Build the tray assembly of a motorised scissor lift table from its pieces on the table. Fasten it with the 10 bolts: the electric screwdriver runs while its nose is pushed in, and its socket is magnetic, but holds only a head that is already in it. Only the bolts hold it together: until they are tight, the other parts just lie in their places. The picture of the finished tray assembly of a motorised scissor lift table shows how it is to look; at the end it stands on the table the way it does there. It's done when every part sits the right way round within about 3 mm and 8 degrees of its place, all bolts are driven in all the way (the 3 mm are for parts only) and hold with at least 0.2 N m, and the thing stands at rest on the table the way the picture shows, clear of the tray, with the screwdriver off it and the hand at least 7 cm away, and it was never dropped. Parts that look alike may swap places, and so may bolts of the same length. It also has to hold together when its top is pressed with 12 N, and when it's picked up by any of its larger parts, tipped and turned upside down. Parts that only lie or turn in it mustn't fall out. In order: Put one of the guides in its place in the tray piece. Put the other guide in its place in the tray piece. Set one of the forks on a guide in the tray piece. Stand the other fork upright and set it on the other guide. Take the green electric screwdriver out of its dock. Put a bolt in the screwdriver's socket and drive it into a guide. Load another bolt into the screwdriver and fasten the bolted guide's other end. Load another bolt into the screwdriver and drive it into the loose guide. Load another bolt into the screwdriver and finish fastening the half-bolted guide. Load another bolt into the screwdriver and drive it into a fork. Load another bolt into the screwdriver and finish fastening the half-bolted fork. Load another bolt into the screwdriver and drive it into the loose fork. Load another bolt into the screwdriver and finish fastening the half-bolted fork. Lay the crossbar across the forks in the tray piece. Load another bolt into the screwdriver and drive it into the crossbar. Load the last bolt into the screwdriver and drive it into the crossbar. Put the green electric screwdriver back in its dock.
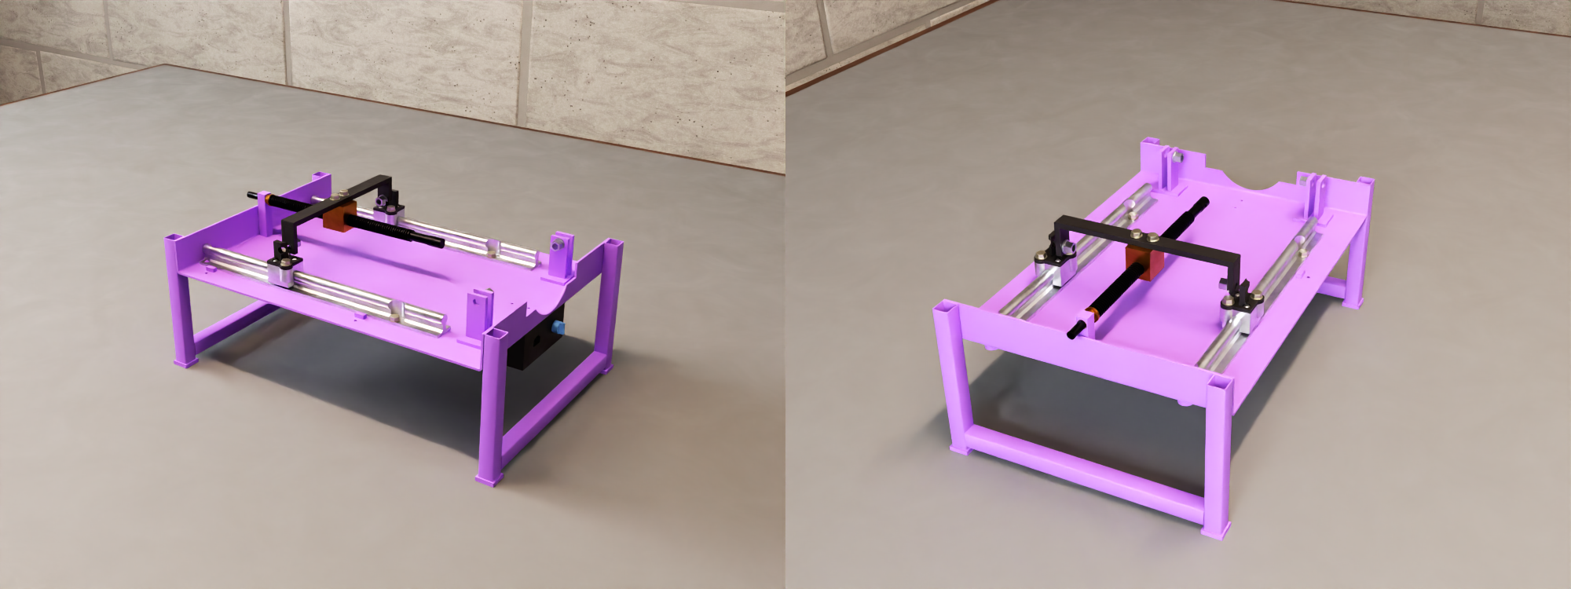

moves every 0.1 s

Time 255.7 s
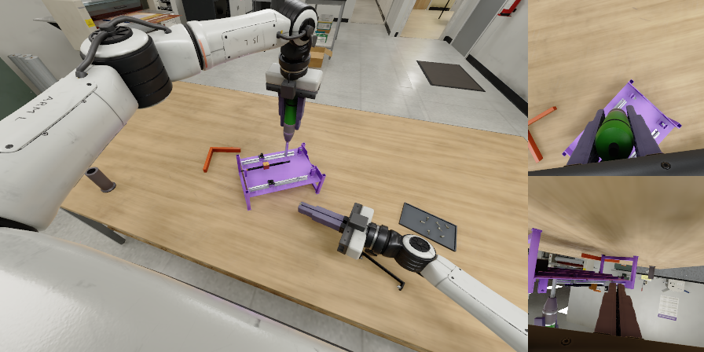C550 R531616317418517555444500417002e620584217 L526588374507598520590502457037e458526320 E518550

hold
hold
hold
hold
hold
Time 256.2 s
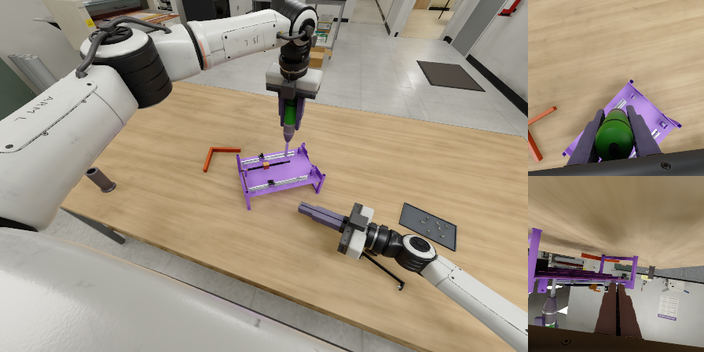C550 R531615317418517555444500417002e620584217 L526589374507598520590502457037e458526320 E518550

hold
hold
hold
hold
hold
L500502501
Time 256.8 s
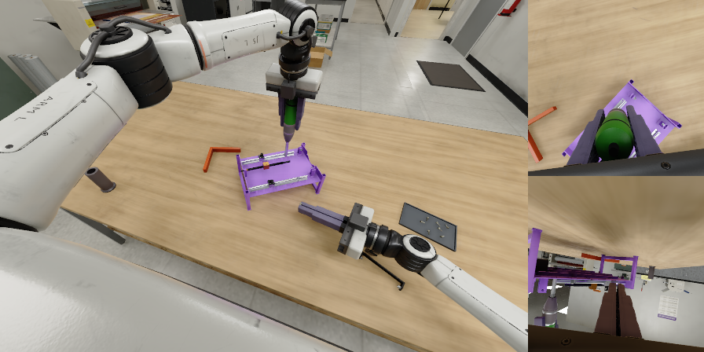C550 R531615317418517555444500417002e620583217 L526589374507598520590502457037e458526320 E518550

L500499501
L500497500
L500497500
L500498500
hold
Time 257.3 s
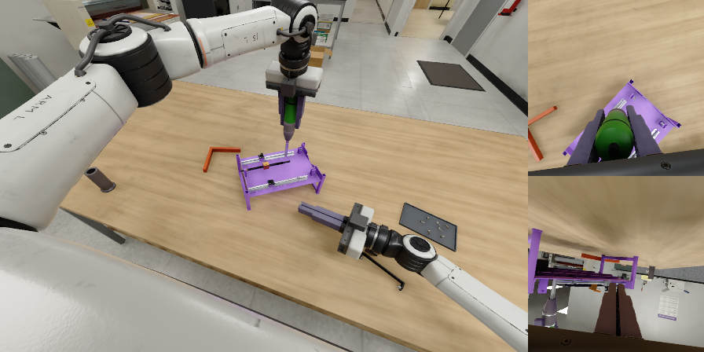C550 R531615317418517555444500417002e620583217 L526587373507598520590502457037e458525320 E518550

L500499500
L499502500
L499504500
L500506500
L500506500
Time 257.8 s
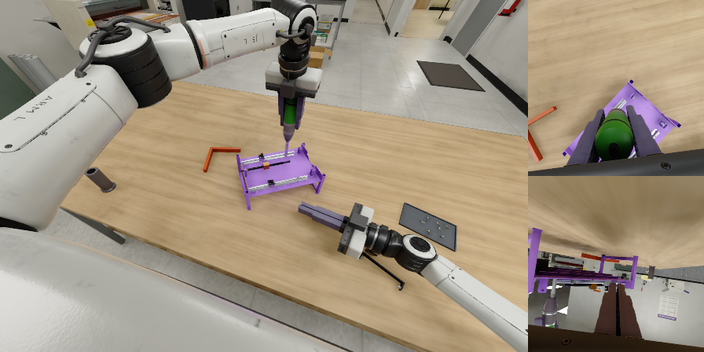C550 R531615317418517555444500417002e620583217 L526588374508598520590502457037e458526320 E518550

hold
hold
hold
hold
hold
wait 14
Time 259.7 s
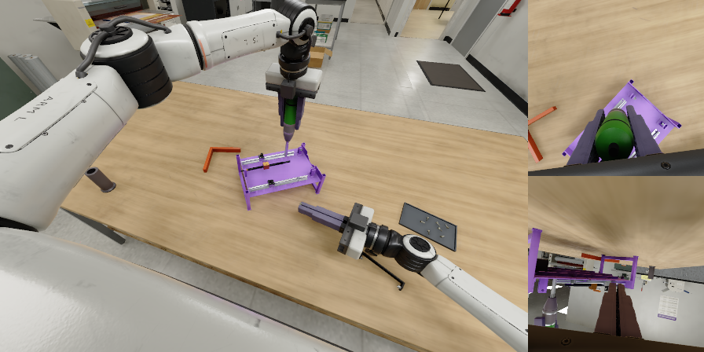C550 R531615317418517555444500417002e620584217 L526588374507598520590502457037e458526320 E518550

hold
hold
hold
hold
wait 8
L500502500499499500500
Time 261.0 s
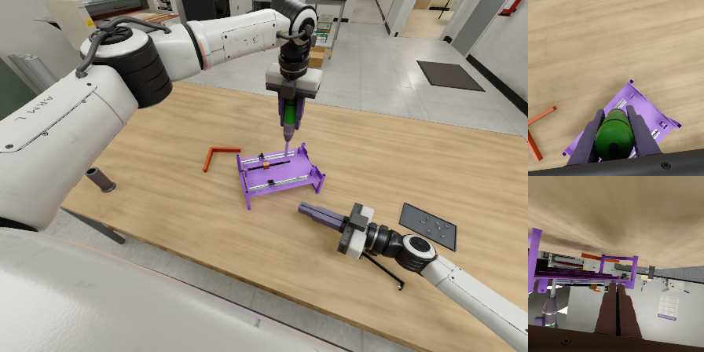C550 R531615317418517555444500417002e620584217 L526588374507598520590502457037e458526320 E518550

L500499500499498500500
L500492500500497500500
L499483499500496500500
L499470499500496500500
L500464498500497500500
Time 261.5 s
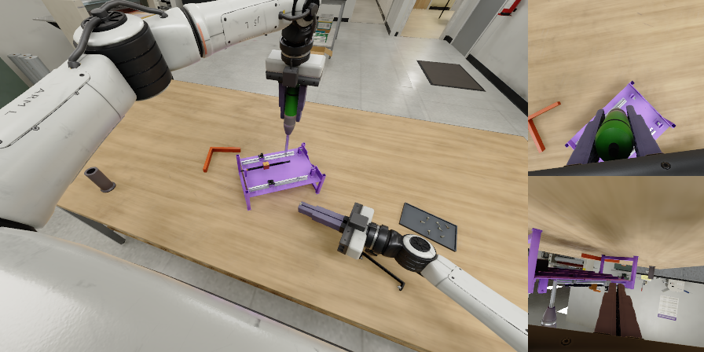C550 R531615317418517555444500417002e620583217 L526579373506598520593502463037e459522319 E518550

L501466492500495500500
L501471485500493500500
L502481473500489500500
L502490463500484500500
L502498456500479500500
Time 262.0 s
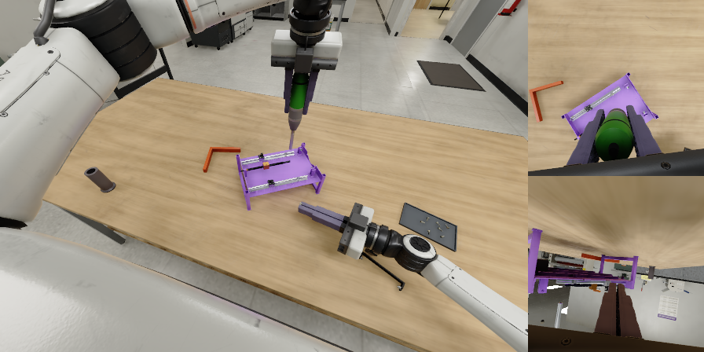C550 R531615317418517555444500417002e620583217 L527569362503598521598502480037e457515318 E518550

L502503452499476500500
L501505450499474500500e499492498
L501505450499473500500
L502506451499474500500
L503507452499475500500
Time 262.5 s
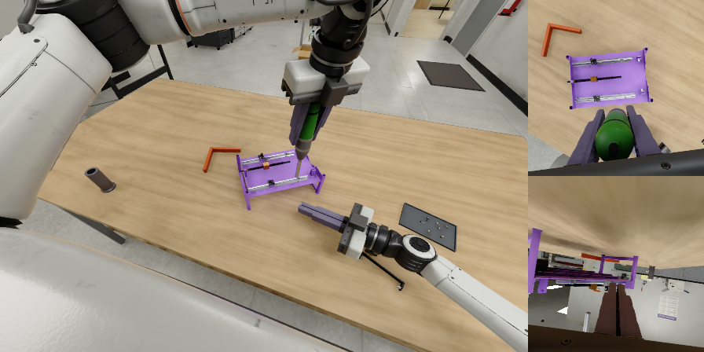C550 R531616317418517555444500417002e620584217 L528572336493598520596501528037e457512317 E518550

L503510459499478500500
L503513467499483501500
L502515479499489501500
L501515490500495500500
L500511497500498499500
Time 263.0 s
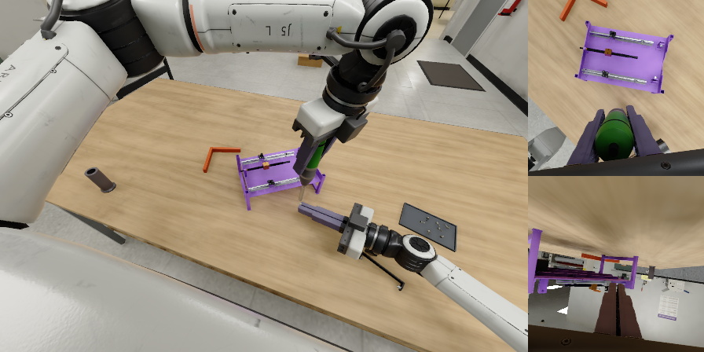C550 R531616317418517555444500417002e619584217 L528580321487598517585502553037e461513316 E518550

L499506500
hold
hold
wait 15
L501499499
hold
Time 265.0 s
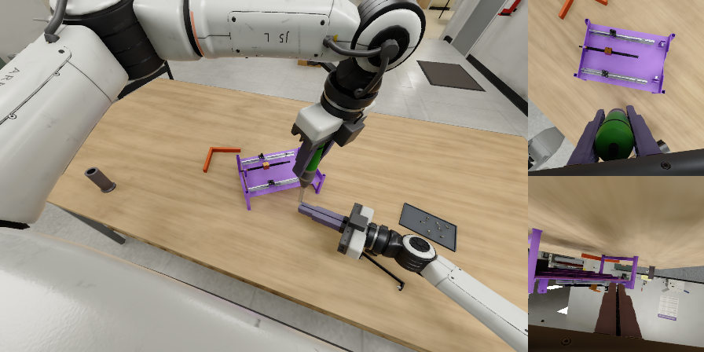C550 R531616317418517555444500417002e620584217 L528581321487598517584502554037e461514317 E518550

L502500498
L502501497
L502501498
L501501499
L501501499
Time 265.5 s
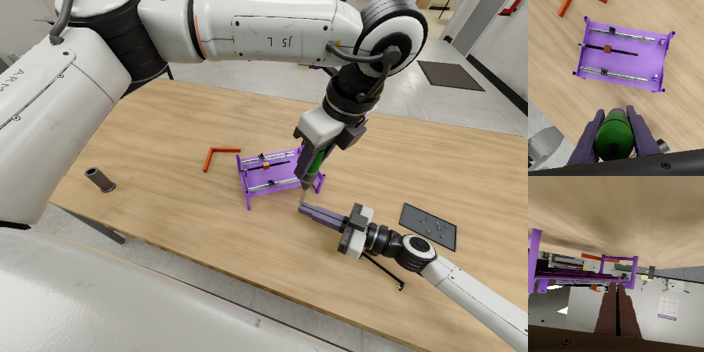C550 R531616317418517555444500417002e619584217 L529583320487598517584502554037e462515317 E518550

L500501499
L500500500500502500500
L500499501500507500500
L501499501500513500500
L501499500500520500500
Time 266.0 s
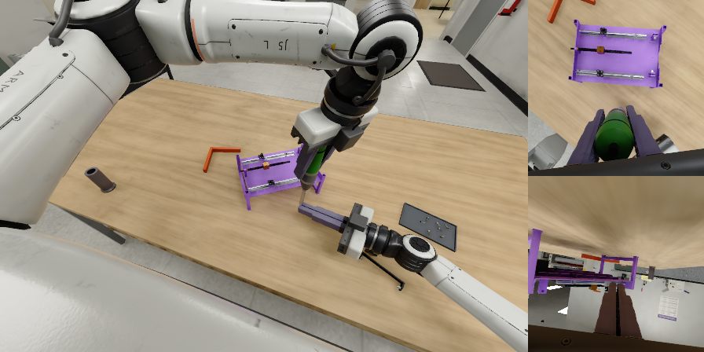C550 R531616317418517555444500417002e620584217 L530583320490598519591502540037e461515317 E518550

L502499500500525500500
L502499501500526500500
L502499501500526500500
L502499501500526500500
L503499500500526500500
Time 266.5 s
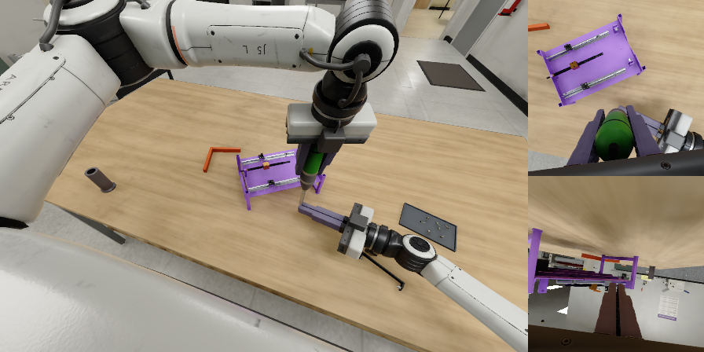C550 R531616317418517555444500417002e620584217 L531583320501598521600501491037e456517319 E518550

L503499499500526500500e491500501
L503498499500527500500
L503498499500527500500
L502498499500526500500
L502498499500526500500
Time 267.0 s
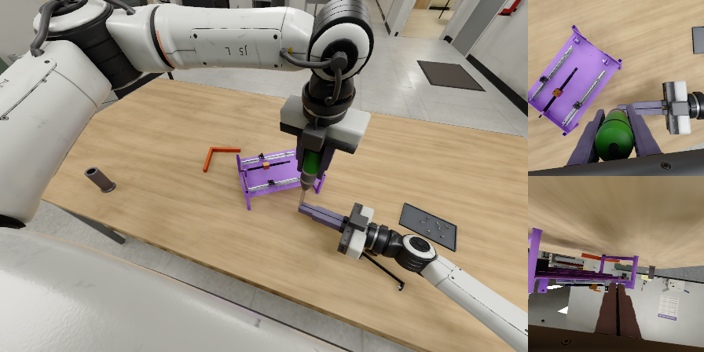C550 R531615317418517555444500417001e619584217 L532583320511598518582501443037e451519320 E518550

L502498499500525500500
L502498499500519500500
L501498499500512500500
L500498499500506500500
hold
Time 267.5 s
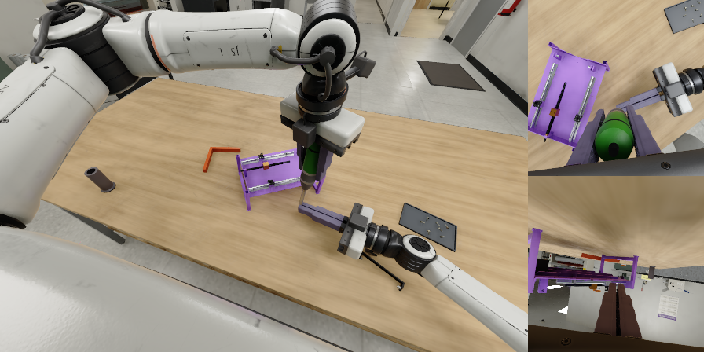C550 R531616317418517555444500417002e619584217 L533583319515598514565501424037e448521320 E518550

hold
R500500500 L500498500
hold
hold
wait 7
L500498500501500500500
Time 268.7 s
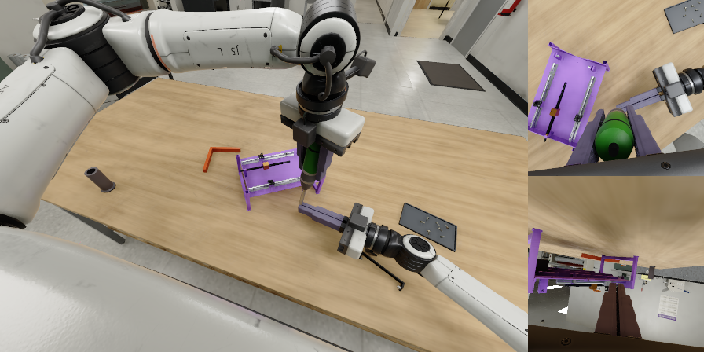C550 R531616317418517555444500417001e620584217 L533583319515598514565501424037e448521320 E518550

hold
hold
hold
hold
hold
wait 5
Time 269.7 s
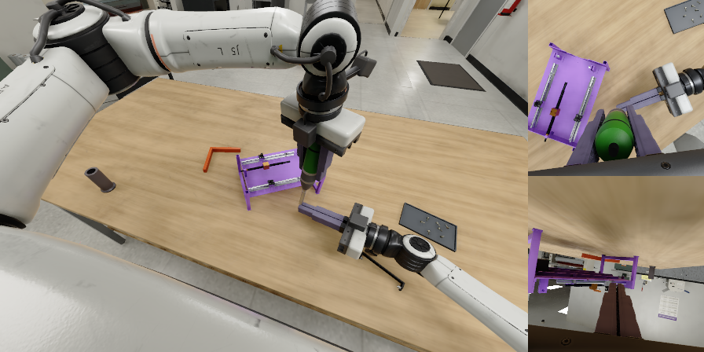C550 R531616317418517555444500417001e620584217 L533583319515598515565502424037e448521320 E518550

hold
hold
hold
hold
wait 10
R500500499500500500515
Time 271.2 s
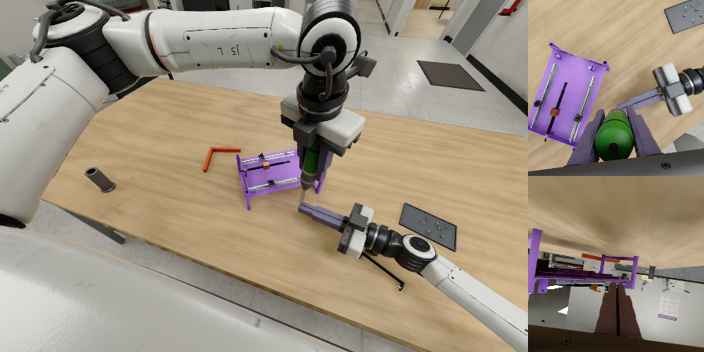C550 R531616317418517555444500417001e620584217 L533583319515598515565502424037e448521320 E518550

hold
L500499500
hold
R500500500
hold
R501499500 L500497499
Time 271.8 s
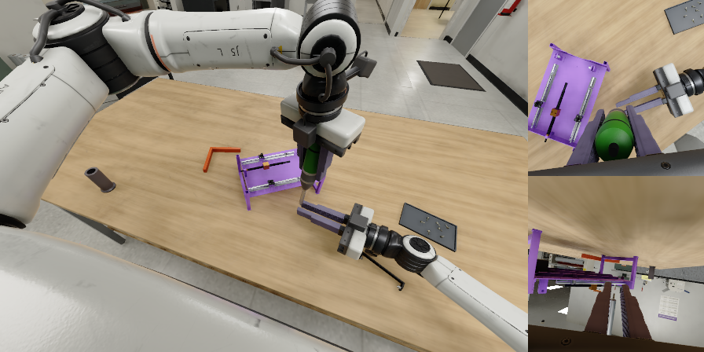C550 R531616317418517555444500417016e620584216 L533583320515598515565502424037e448521320 E518550

R504498498 L500495499
R509497495 L499491500
R517497494498500498500 L497484501
R526497494496500496500 L493479503500498500500
R534498494494501493500 L485479506500495500500
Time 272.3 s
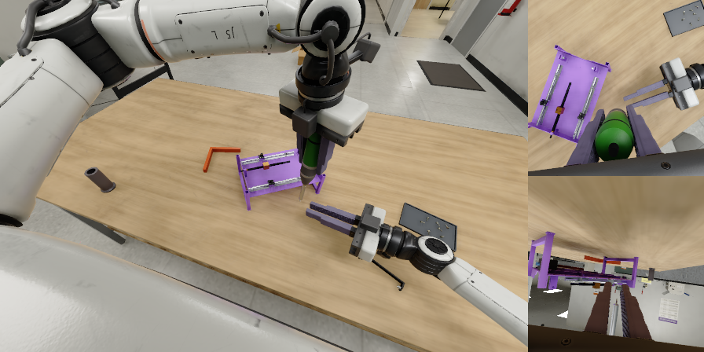C550 R538614315419521555444499417016e624578213 L532577320515598515566502425037e447518320 E518550

R540501495492500490500 L477482511500492500500
R545504498491499487500 L468486515500489500500
R548506500491499484494 L461490518500487500500
R549506500493497482500 L457492519500486500500e464497494
R550506500496495480500 L457494519500486501500
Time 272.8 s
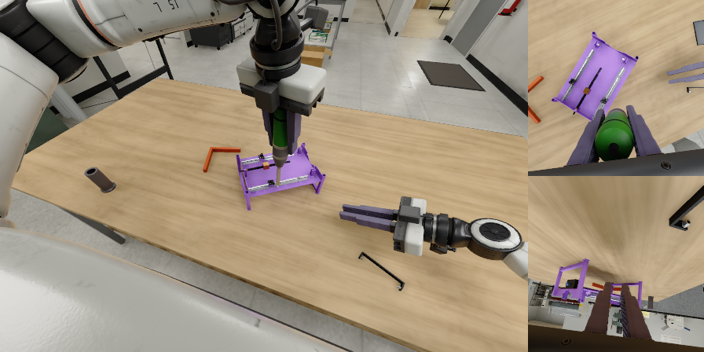C550 R563616313428549548445502416010e633560213 L513571329512598518580501441037e431516318 E518550

R552507501498492478500 L460497517500487501500
R552508501500489477500 L466503515500489501500
R551507501502485477500 L475511512500492500500
R551507501503482476500 L484518507500495500500
R550506501504478476500 L492523503
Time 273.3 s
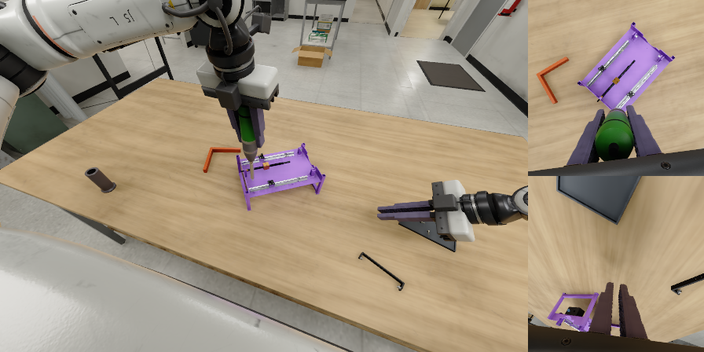C550 R592620313446577534472522407010e634553217 L497575336508598520590502456037e417520315 E518550

R549505500505475476500 L497522502500499501500
R547504500505472477500 L499517501
R545504500504469478500 L500510500
R543503499503467479500 L500504500
R542503499503466481500e496492519 L500501499
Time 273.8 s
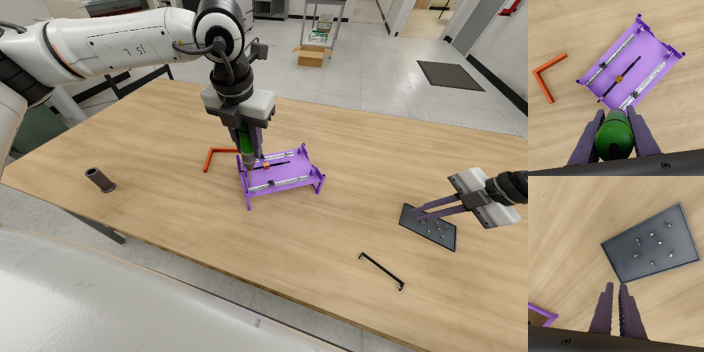C550 R615622313466592519528529409010e632551227 L496584337507598520590502457037e416524315 E518550

R540503500502464483500
R538503501500463484500
R537503500499463485500
R535503500499464487500
R530504500499467489500
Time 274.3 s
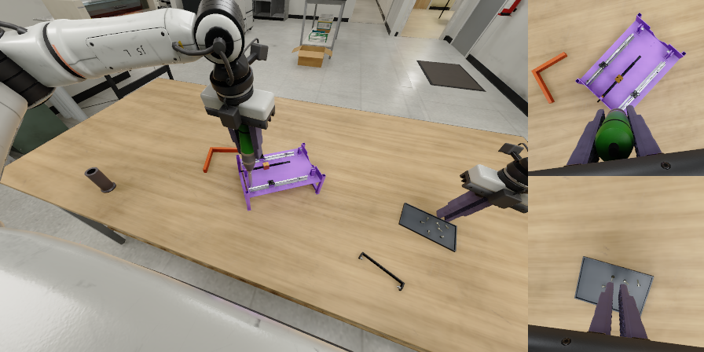C550 R637624312487599504586513451010e629548238 L496584337507598520590502457037e416524315 E518550

R523507500498473491500
R516510501499482493500
R509511502500489495500
R504509500
R501506500
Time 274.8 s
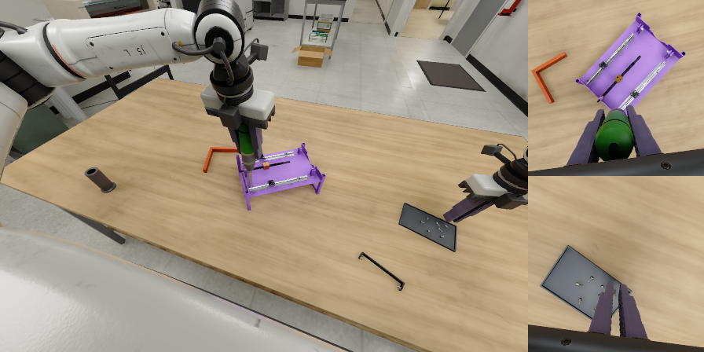C550 R647629313500600499599500487010e626550242 L496584337507598520590502457037e416524315 E518550

hold
hold
hold
hold
R500500500
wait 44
R500501499
R500502497500501500500
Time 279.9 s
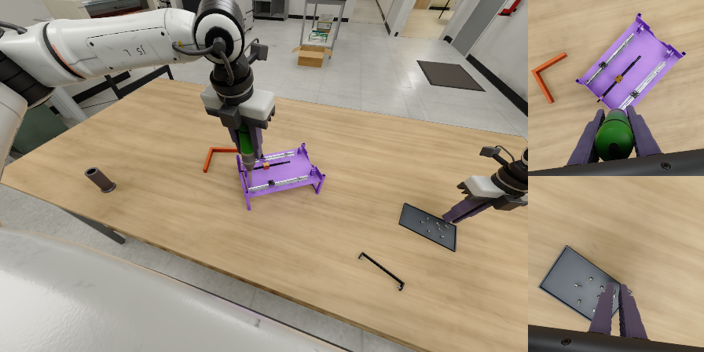C550 R647630313500600499599500486010e626550242 L496584337507598520590502457037e416524315 E518550

R499503494500502500500 L500500500
R499504492500503500500
R499506491500504500500e504498493 L499501500
R499507493500503501500 L499502500
R499507495500502501500 L500502500
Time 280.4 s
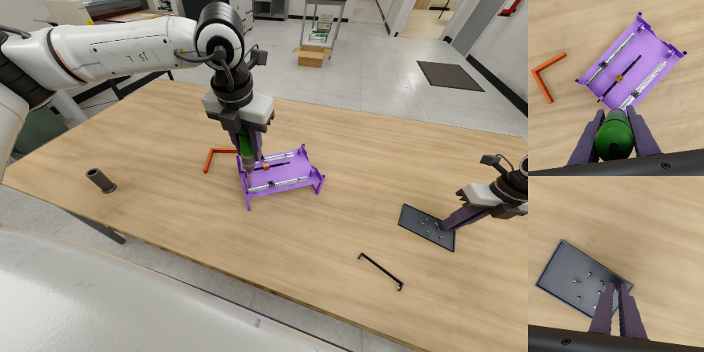C550 R647634309499600499598501481010e628551238 L496586337507598520590502457037e416525315 E518550

R499507497 L500502500
R500505499 L500502500
R500503500500500500490
L500500500
L501500500
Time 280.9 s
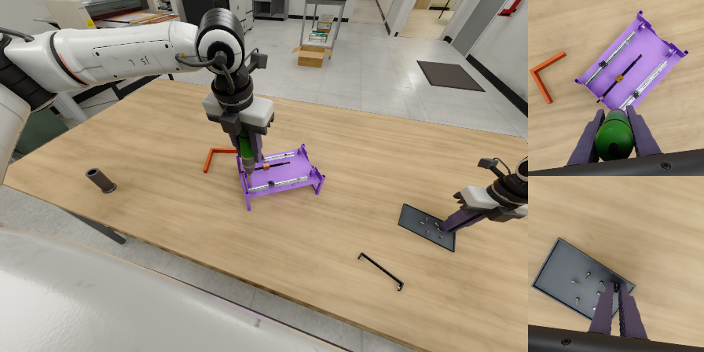C550 R647636308499600499598501480007e628552238 L496588337507598520590502457037e416526315 E518550

hold
L500499500
L499499500
L499499499
R500499500 L499499498
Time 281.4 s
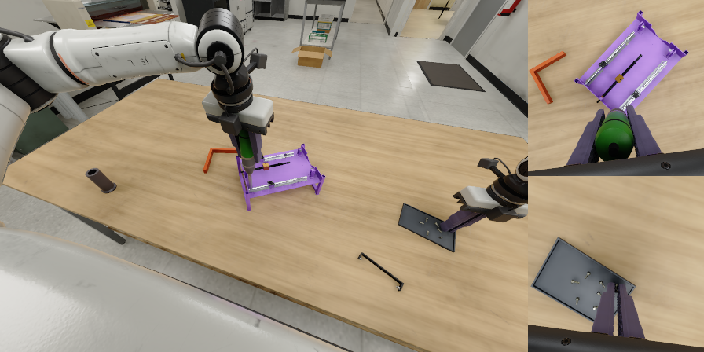C550 R647636308499600499598501480006e628552238 L496588337507598520590502457037e416526315 E518550

R500497500 L500500498
R497495501 L501500499
R493494502
R487496504 L501500500
R481499506 L501501501
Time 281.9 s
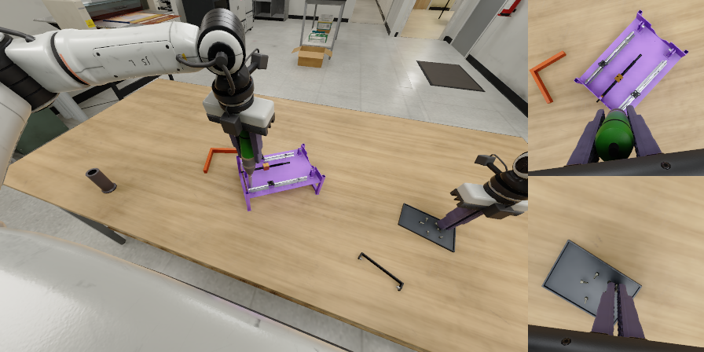C550 R644634309499600499598501480006e628551238 L496588337507598520590503457037e416526315 E518550

R476500507
R475500507 L500500501
R475500507
R475501508 L500500500
R478501507 L500500499
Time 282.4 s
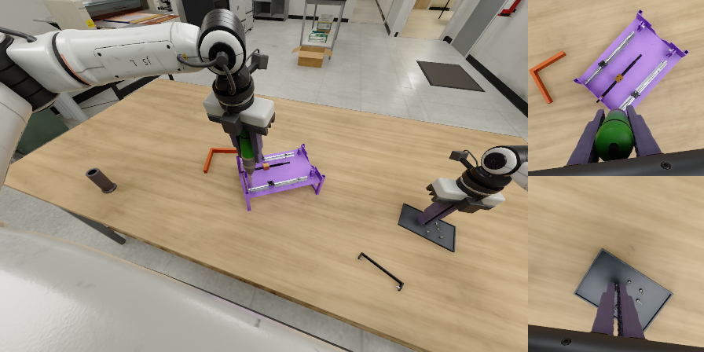C550 R629634314499600499598501480006e627552240 L496588337507598520590503457037e416526315 E518550

R481502506e498499506
R486503504 Le499499499
R492504502
R496506500
R499506500500500500514
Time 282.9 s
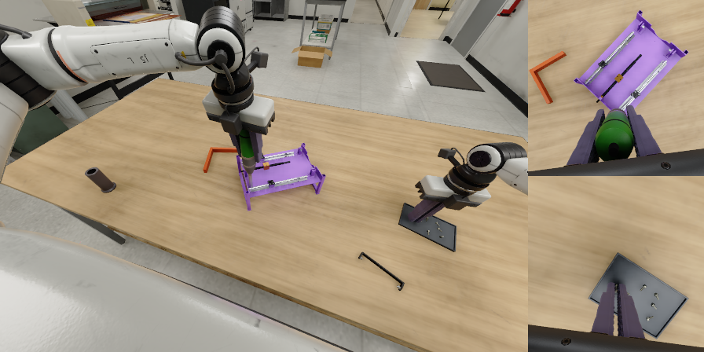C550 R624634316500600499598500480006e626551243 L496587337507598521590502457037e416525315 E518550

R500506499500500500504 L500500500
hold
hold
hold
hold
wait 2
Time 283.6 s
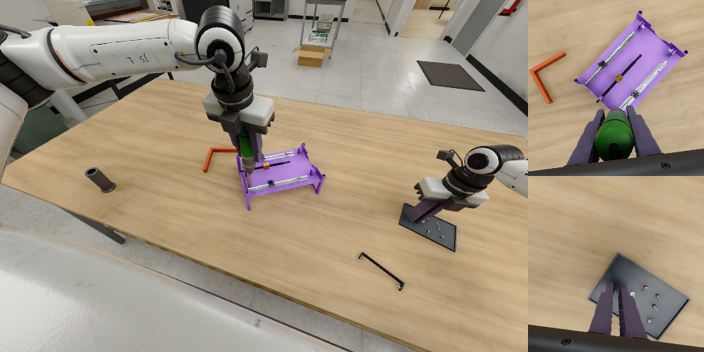C550 R624635315499600499598500480010e626552242 L496587337507598520590502457037e416525315 E518550

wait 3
R500499500
R500496500
R501492503
R501489507500500500503
R501489510500500500503
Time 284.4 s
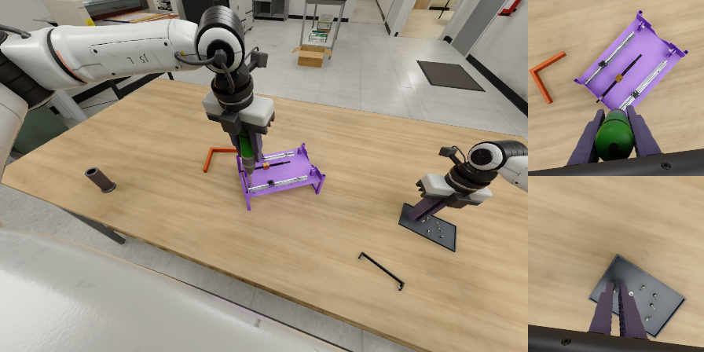C550 R624632317499600499598500480010e625551243 L496587337507598521590502457037e416525315 E518550

R502491511500500500503
R502495508500500500497
hold
hold
hold
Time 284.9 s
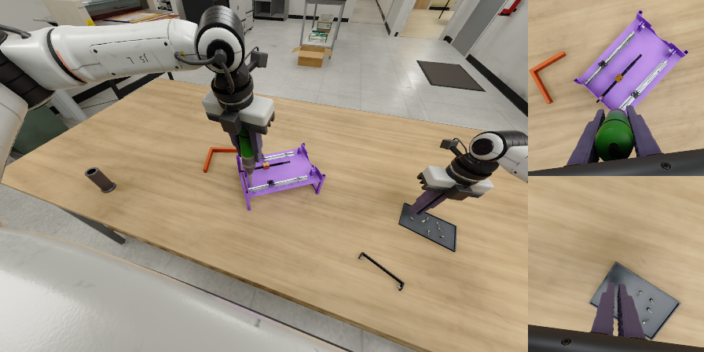C550 R625629320499600499598500480007e624550246 L496587337507598520590502457037e416525315 E518550

hold
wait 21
R500501500 L500501500
R499503500 L500502499
R499505499 L500504500
R499507497499499500500 L500506500
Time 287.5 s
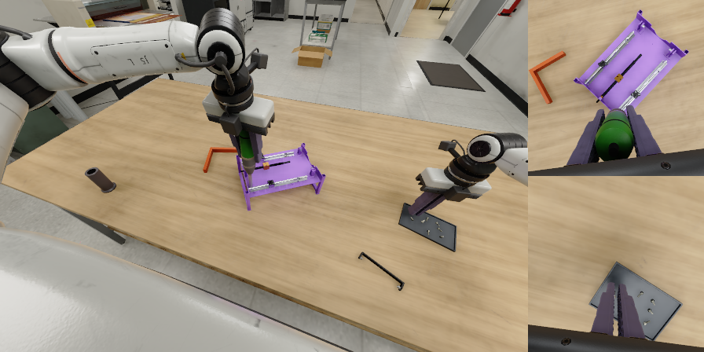C550 R624631320499600499598500480007e624551246 L496588337507598521590502457037e416525315 E518550

R499508497 L500506500
R499508499 L500505500
R500506501
R500505501 L500505501
R500504500
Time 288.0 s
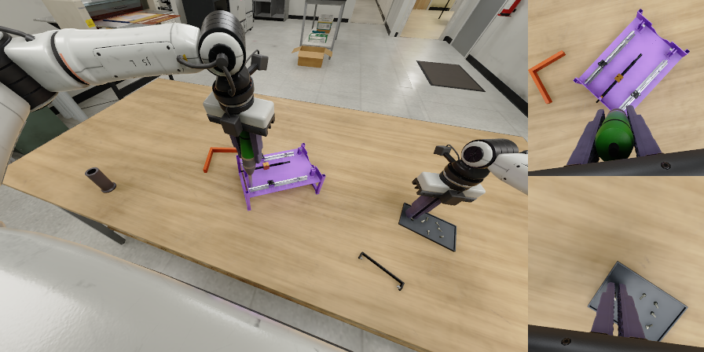C550 R624634319499600499598500481007e623552247 L496588337507598520590503457037e416525316 E518550

R500503500 L500505500
hold
hold
R500500500500500500493
L500505500
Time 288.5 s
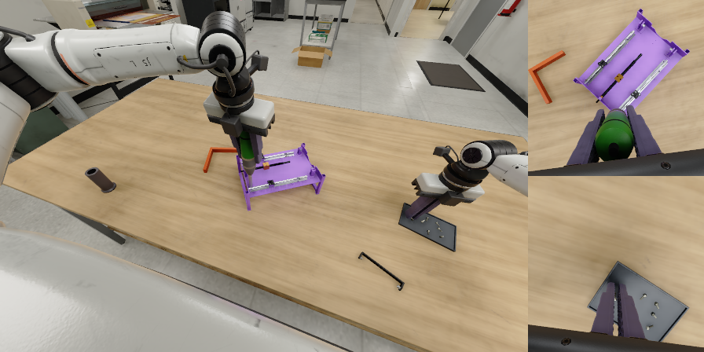C550 R624635319499600499598500481007e623553246 L496588337507598520590503457037e416525315 E518550

hold
hold
hold
hold
L500505501
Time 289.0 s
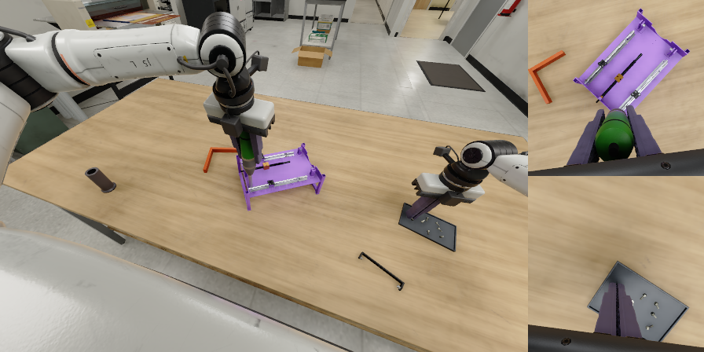C550 R624635319499600499598500481002e623553246 L496588337507598520590503457037e416525315 E518550

hold
L500505500
hold
L500505500
hold
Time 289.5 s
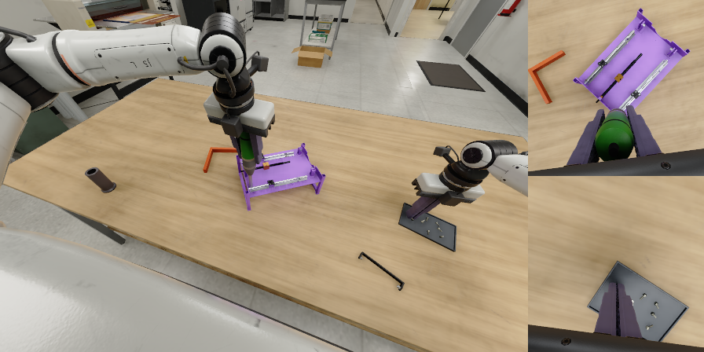C550 R624635319499600499598500481002e623553246 L496589337507598520590503457037e416526316 E518550

hold
L500505500
hold
L500505500
L500506500
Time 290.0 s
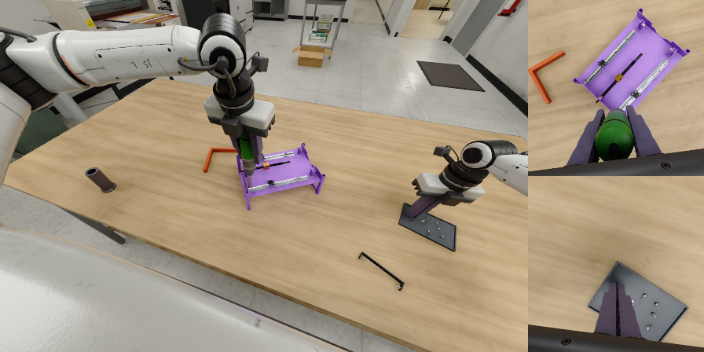C550 R624635319499600499598500481002e623553246 L496589337507598520590503457037e416526316 E518550

hold
hold
hold
hold
hold
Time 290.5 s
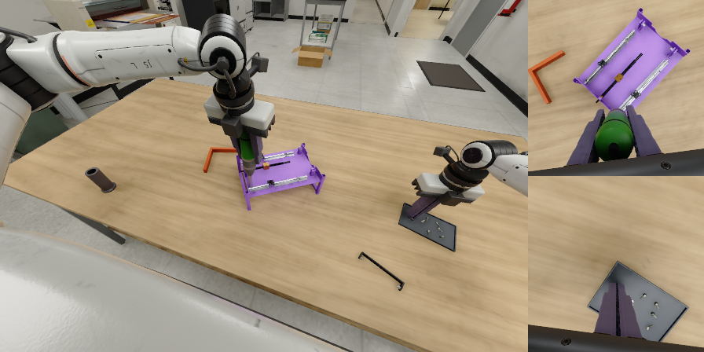C550 R624635319499600499598500481002e623553246 L496589337507598521590503457037e416526316 E518550

hold
hold
hold
hold
hold
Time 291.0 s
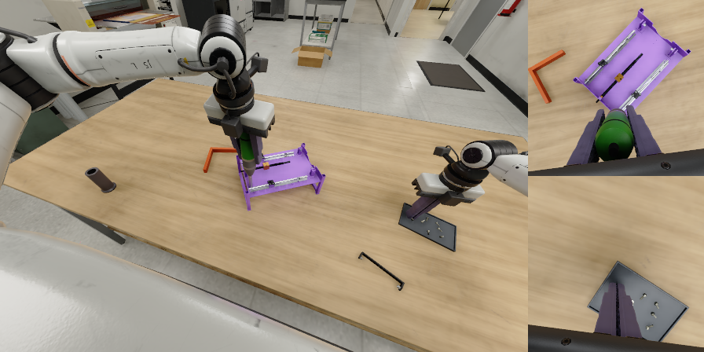C550 R624635319499600499598500481002e623553246 L496589337507598521590503457037e416526316 E518550

hold
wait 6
L500504500
L500501500
L500498501
L500497501
